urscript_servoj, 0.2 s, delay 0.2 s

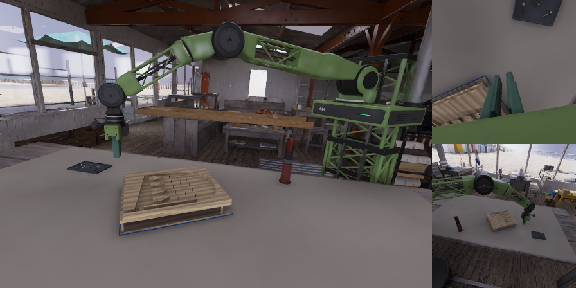R joints 11 77 46 0 57 5, 1135 -211 86, 1 -1 -100, -27 -96 0, 11. Torso joints 816. Base. Camera 1159 664 379, -44 -86 -26, -89 45 5
servoj([0.1947, 1.3517, 0.7960, -0.0016, 0.9916, 0.0844])
rq_move(228)
set_torso([0.816])
set_base([0.000, 0.000, 0.0000])

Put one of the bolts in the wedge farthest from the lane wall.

servoj([0.1940, 1.3502, 0.7992, -0.0033, 0.9899, 0.0861])
set_base([0.078, -0.062, -0.0861])
